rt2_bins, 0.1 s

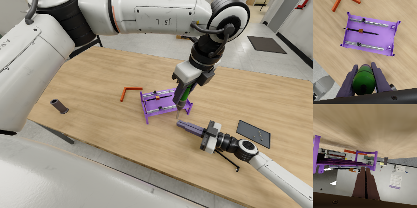R 434 1 79, 25 95 -18, -97 26 0, 2. L 447 28 239, 13 17 -98, 80 -60 0, 37. Base. Head 18 50. Camera 144 24 542, 61 20 -76, 32 -95 0

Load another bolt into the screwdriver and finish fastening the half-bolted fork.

0 128 128 128 128 128 128 254 128 128 128 128 128 128 255 128 128 128 128 128
